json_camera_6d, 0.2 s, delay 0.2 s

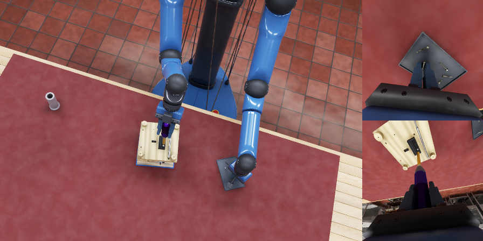R -63 46 1462, -21 78 59, 95 30 -5, 34. L 247 255 1716, -6 38 92, -66 -71 25, 10. Base. Camera 1660, 9 -40 -91
{"right": {"position": [-0.063, 0.046, 1.462], "rotation": [0.214, -0.551, 0.807, 0.953, 0.299, -0.049], "gripper": 0.034}, "left": {"position": [0.247, 0.255, 1.716], "rotation": [-0.749, 0.596, -0.290, -0.661, -0.707, 0.252], "gripper": 0.010}, "base": [0.000, 0.000, 0.000]}

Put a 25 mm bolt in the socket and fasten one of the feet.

{"right": {"position": [-0.063, 0.046, 1.462], "rotation": [0.214, -0.551, 0.807, 0.953, 0.299, -0.049], "gripper": 0.024}, "left": {"position": [0.247, 0.255, 1.718], "rotation": [-0.749, 0.597, -0.289, -0.661, -0.707, 0.251], "gripper": 0.000}, "base": [0.000, 0.000, 0.000]}
